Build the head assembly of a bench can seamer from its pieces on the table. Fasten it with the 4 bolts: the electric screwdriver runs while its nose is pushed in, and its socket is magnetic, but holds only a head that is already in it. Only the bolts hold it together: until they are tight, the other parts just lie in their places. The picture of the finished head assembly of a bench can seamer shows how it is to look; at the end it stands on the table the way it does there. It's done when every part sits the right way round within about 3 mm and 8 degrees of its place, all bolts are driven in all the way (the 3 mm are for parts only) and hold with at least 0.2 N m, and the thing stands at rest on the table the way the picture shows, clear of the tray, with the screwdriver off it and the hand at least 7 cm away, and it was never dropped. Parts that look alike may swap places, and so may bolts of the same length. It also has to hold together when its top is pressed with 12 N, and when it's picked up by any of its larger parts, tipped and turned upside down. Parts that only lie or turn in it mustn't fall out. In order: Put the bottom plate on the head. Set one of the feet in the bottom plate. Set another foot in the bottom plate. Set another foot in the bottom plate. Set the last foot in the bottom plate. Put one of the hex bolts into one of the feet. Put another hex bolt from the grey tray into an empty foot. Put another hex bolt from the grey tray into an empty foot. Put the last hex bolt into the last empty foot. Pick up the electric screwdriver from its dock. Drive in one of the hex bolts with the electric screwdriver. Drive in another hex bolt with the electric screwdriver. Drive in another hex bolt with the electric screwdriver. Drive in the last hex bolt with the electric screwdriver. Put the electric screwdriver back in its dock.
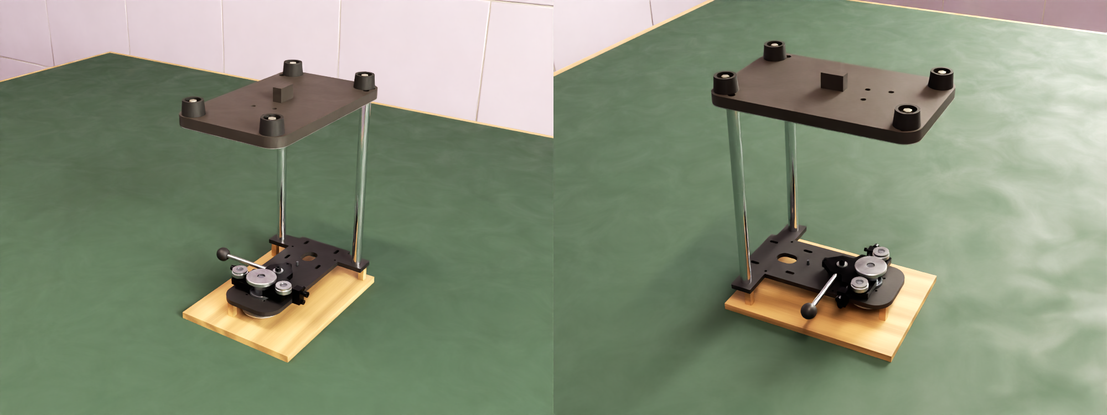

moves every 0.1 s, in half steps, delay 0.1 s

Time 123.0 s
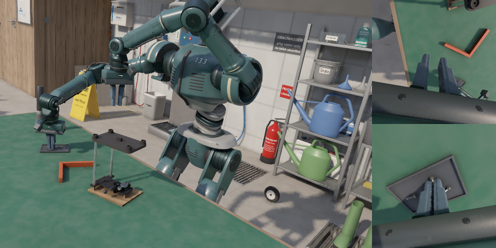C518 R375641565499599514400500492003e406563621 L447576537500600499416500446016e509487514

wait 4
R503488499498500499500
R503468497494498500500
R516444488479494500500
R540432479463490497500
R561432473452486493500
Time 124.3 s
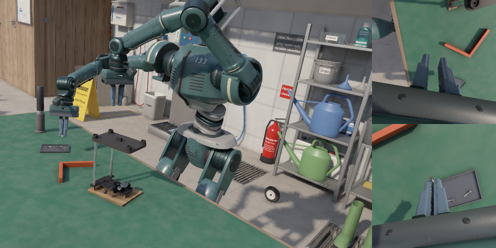C518 R392622557506595470402499479003e410553644 L447576537500600499416500446016e509487513

R585448464444482484500
R589448466445482482500
R589446466445484480500
R588446467446484478500
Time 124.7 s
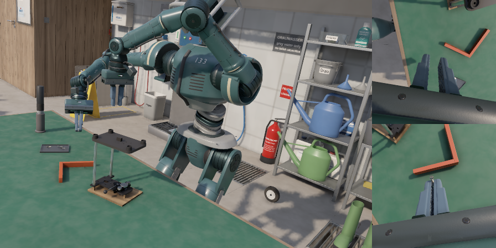C518 R410610549522574436406499467003e415547655 L447576537500600499416500446016e509487513

R586444469446484478500
R585442471447484477500
R585440471447484475500
R578444473453486476500
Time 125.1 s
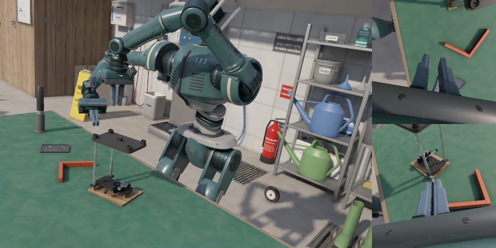C518 R429598543540539417410500456003e417547657 L447576537500600499416500446016e509487514

R564450477461488479500
R550460480469490484500e499536485
R535472482480494489500
R522480484490496493500
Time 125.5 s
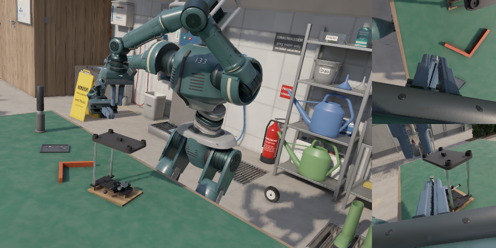C518 R444587538552507415414499448003e417555655 L447576537500600499416500446016e509487514

R514488488495498496500
R507490490496498499500
R505492491
hold
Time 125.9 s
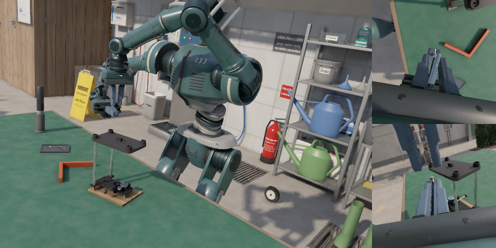C518 R447584535554500416416499446003e417559653 L447576537500600499416500446016e509487514

hold
hold
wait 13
L498506499
L497512501
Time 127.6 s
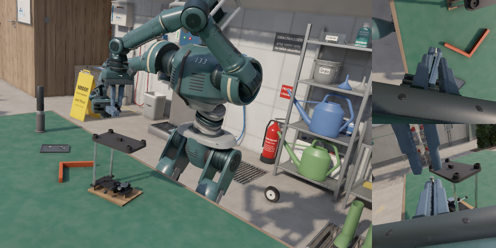C518 R448583535554500416416499446003e417559653 L447576537500600499416500446016e509487514

L499516502
L500516500
L500512500
L500508500
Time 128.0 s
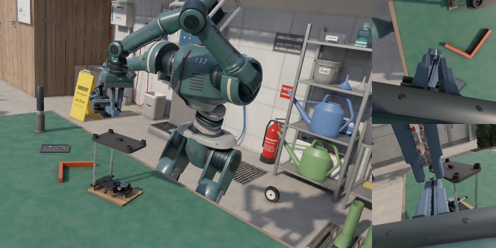C518 R448583535554500416416499446003e417559653 L446579537500600499416500446016e507488514

L500506500e499508491
L500504500
L498502499e499508485
L498502499
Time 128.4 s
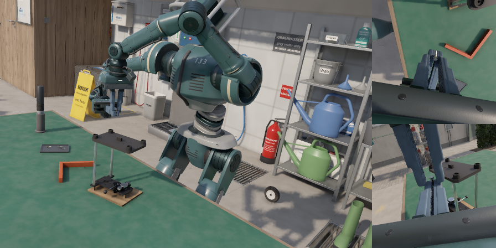C518 R448583535554500416416499446003e417559653 L446580537500600499416500446016e507489513

hold
hold
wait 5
L500500500500500500484
hold
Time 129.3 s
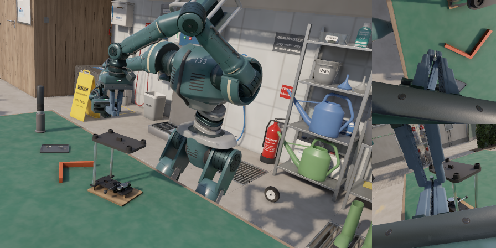C518 R448583535554500416416499446003e417559653 L446580537500600499416500446016e506490511

hold
hold
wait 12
R500500500500500500510
hold
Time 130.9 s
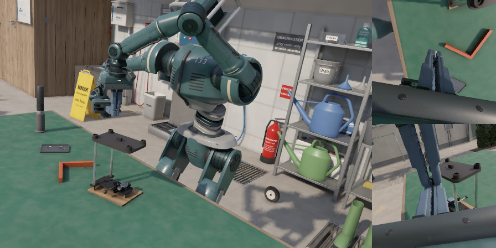C518 R448583535554500416416499446003e417559653 L446580537500600499416500446006e506490511

R499500504
R489500520505500504500
R476506534516500509500 L500498500
R464516541528502517500 L501490503
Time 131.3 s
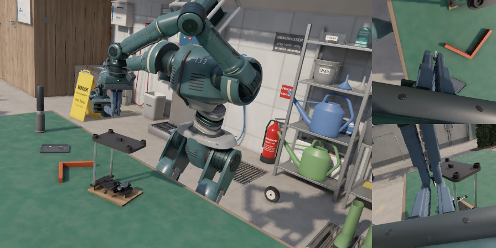C518 R447583537554502416416499446013e417557654 L446580537500600499416500446006e506490511

R456526540539502523497 L503480499501504503500
R451532535546504527508 L505474491501508503500
R451536528548504528500 L510474476504512501500
R452536525548504528497 L518482449508520502500
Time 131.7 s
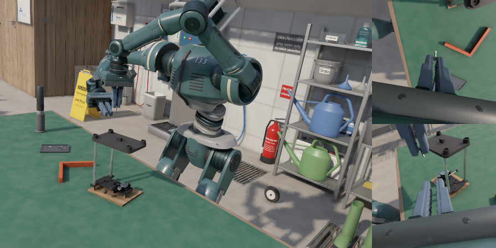C518 R438588545549533420415499447011e418543659 L447577536499600500414499449006e509488510

R451536522550506529500 L528494427510528503500
R452536520550506527500 L534502414510532503500
R449536521550506527504 L538508409510532503500
R447536521550508527500 L538512407510532503500
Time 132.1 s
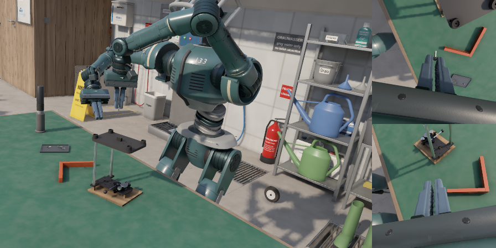C518 R427596550536568437413500450005e417543658 L452574522497600507406499466006e517489495

R445536520550510527500 L540512408510532501500
R442536523551514525500 L539510410510534501500
R439538527551518523500 L539510410510534501500
R436538528550522520500 L537512411511532499500
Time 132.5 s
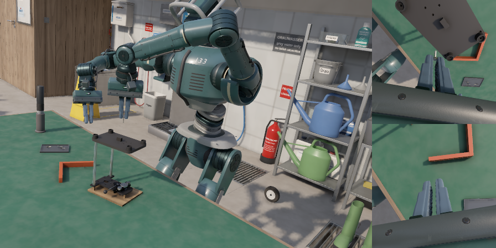C518 R415604554517592465410500457008e412550649 L461577502498599515400499490006e530496478

R435540527548526515500 L535514417509530499500
R432540529541534511500 L529514429507526498500
R432542529535542507500 L522514444507522498500
R434542529526548504500 L515514461504516499500
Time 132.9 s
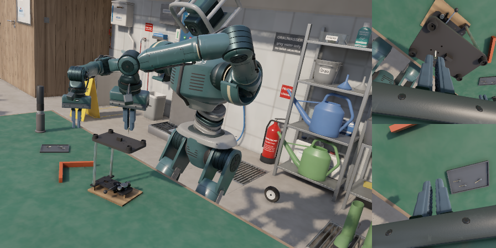C518 R400612560501600496403500476008e408557637 L468580485503597522401500512006e539504469

R435542525518552502500 L508516475502510501500
R438542524511554499500 L505516491500506500500
R441540521504554499500 L503514499
R443540520502556501500 L500510500
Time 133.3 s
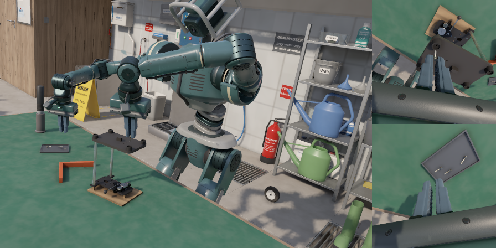C518 R386621566502599511401500515008e407560631 L471583479505597524402500521006e540508467

R446540518502552501500 L499508502
R453538514503544499500
R465534510502534501500
R480532504502522501500
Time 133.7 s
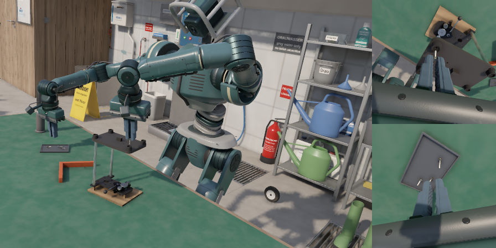C518 R374630569508599512414501551008e408563627 L471585479505597524402500521006e540509466

R491530501500514500500
R496526499499508502500
R500518500499504502500
R500508500
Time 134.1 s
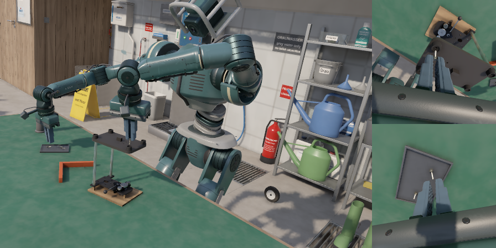C518 R371636570509599511421500562008e408566625 L471585479505597524402500521006e540509466

R500502500
hold
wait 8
L500502500
L500506500
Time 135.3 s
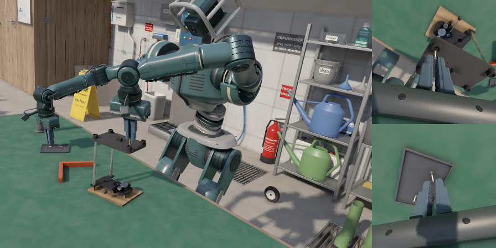C518 R371638570508599511421500562008e408566625 L471585479505597524402500521006e540509466

L500510500503502499500
L499510502
L497508501500500500500
hold
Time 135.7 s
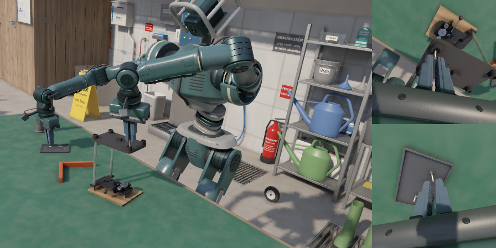C518 R371638570508599511421500562008e408566625 L471586479506597525402500522006e539510466

L500504500
hold
L500504500
hold
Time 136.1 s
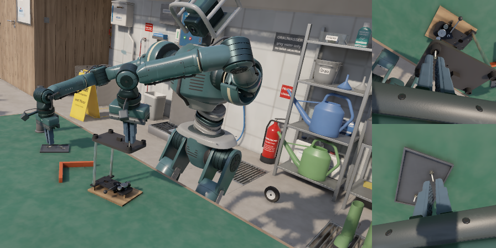C518 R371638570508599511421500562008e408566625 L471587479506597525402500522006e539510466

hold
L501504498
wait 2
L503504499
hold
L502504501
L501504503
L499504502
L497504501
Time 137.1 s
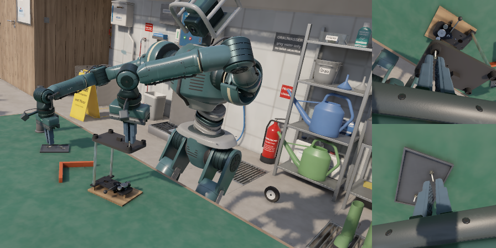C518 R371638570508599511421500562008e408566625 L471587479505597525402500522006e539510466

hold
L499504497
hold
L499504496
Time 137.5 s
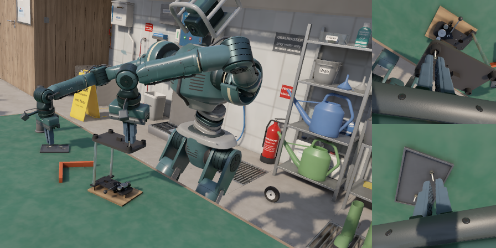C518 R371637570508599511421500562008e408566625 L470587479506597525402500522006e539510466

L501506496
L503504497
L504502499
L504500501
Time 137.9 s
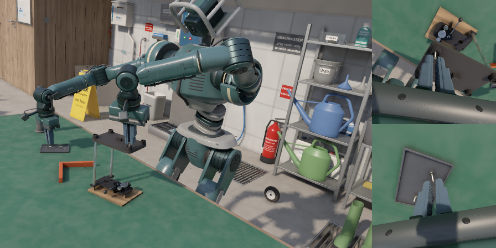C518 R371638570508599511421500562008e408566625 L471588479506597525402500522006e539511466

L501500504
hold
L499500504
L497500501
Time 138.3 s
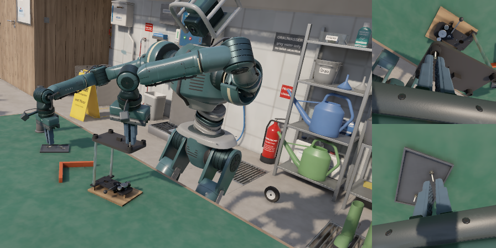C518 R371637570508599511421500562008e408566625 L471588479506597525402500522006e539510466

hold
L500502500
hold
L501502498
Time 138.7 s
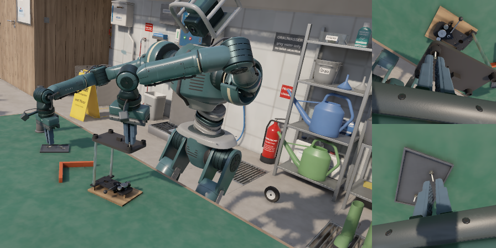C518 R371637570508599511421500562008e408566625 L471588479506597525402500522006e539511466

hold
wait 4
L499502497
L499504497
L499506497
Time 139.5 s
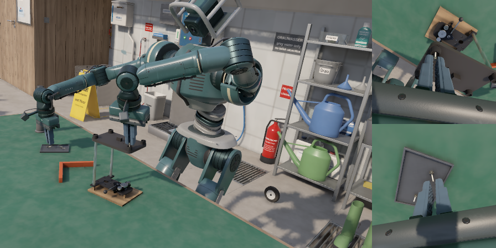C518 R371637570508599511421500562008e408566625 L471588479506597525402500522006e539511466

L501504498
L503502499
hold
L500500500
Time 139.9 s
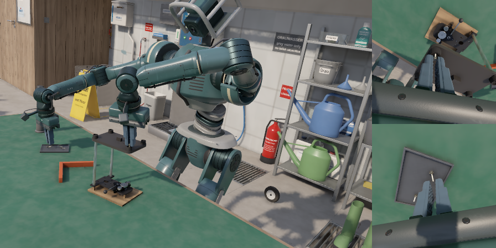C518 R371638570508599511421500562008e408566625 L471589479506597525402500522006e539511466

L499502502
L497502501
L498502499
hold
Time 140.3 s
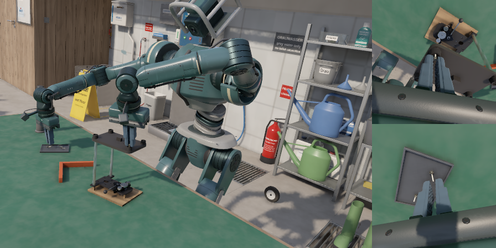C518 R371638570508599511421500562008e408566625 L471590479506597525402500522006e538511466

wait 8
L500500500500500500515
L500500500500500500510
hold
hold
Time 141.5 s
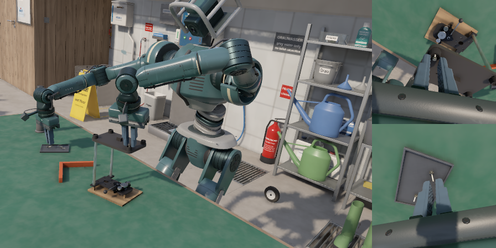C518 R371638570508599511421500562008e408566625 L471590479506597525402500522016e538512466

hold
hold
hold
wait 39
R500504500500506500500 L501494498
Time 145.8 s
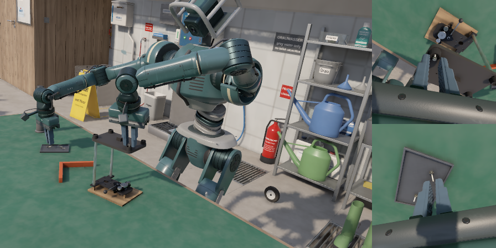C518 R371638570508599511421500562008e408566625 L471590479506597525402500522016e538512466

R501508498500512500500 L499484496499498502500
R501512496500510500500 L495468496497496501500
R501512498500506500500 L491456501498492499500
R500512500 L481454527496484501500
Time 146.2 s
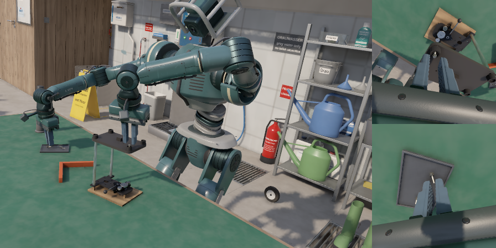C518 R371639569509599510425500566008e408567624 L470586478505597524402500520016e539510466

R500510500 L472460562491474501500
R500506500 L467468584489468501500
R500504500 L465478590489466501500e461450548
R500504500 L464486591490468499500
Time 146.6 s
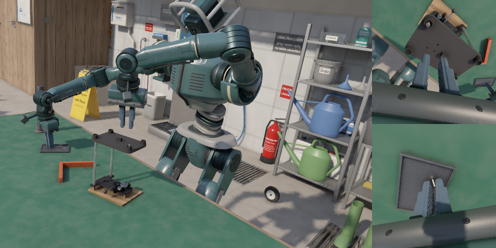C518 R371641569509599510426500567008e409568624 L465577489500598519400500503016e536502471

L462490593490468499500
L462490593490468499500
L466490592490468499500
L469490591490468497500
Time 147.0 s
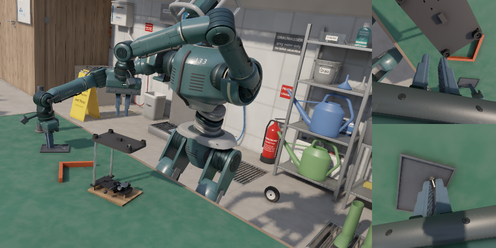C518 R371641569509599510426500567008e409568624 L457575509497599511402500479016e525493484

L467490588490468497500
L470492581492470498500
L474496567494476498500
L482500551495482496500
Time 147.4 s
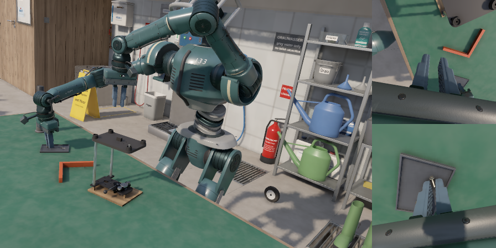C518 R371641569509599510426500567008e409568624 L450573528498600503410499456016e514488501

L488504538497486497500
L493510523498492499500
L498514508
L500512500500498500500
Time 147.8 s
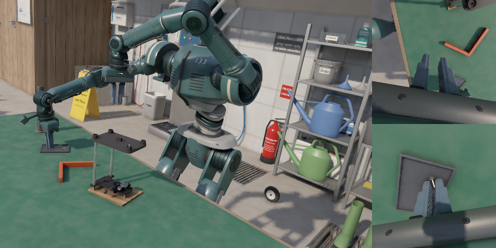C518 R371641569509599510426500567008e409568624 L447574537500600500415500447016e509488510

hold
L498502499500500500500
hold
hold
hold
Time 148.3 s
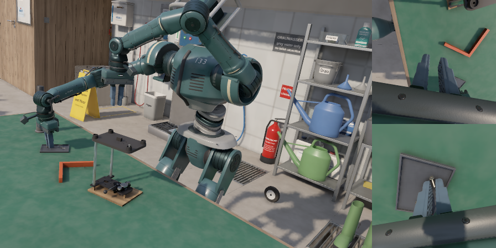C518 R371641569509599510426500567008e409568624 L446575537500600499416499446016e508489510

R500502500
hold
hold
L500500500
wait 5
R500502500500500500497
L500500500
hold
hold
hold
R500502500500500500496
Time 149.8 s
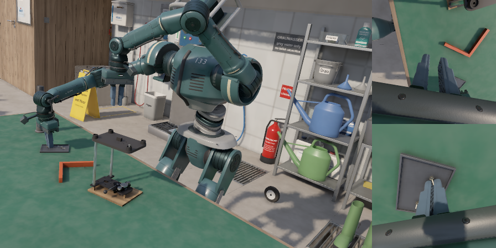C518 R371641569509599510426500567003e409568624 L447575537500600499416499446016e509489510

hold
hold
R499502502501500498508
hold
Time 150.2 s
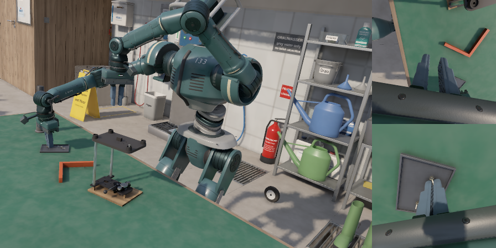C518 R371641569509599510426500567002e409568624 L447575537500600499416499446016e509489510

hold
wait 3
R499488502500496500500
R499468502500492500500
R512450495499478502500
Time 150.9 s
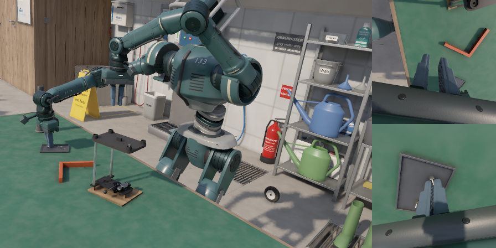C518 R371641570510599510425500566003e409568624 L447575537500600500416499446016e509489510

R528442490497462503500
R543446484494450504500
R550454482493446502500
R555462480491446501500
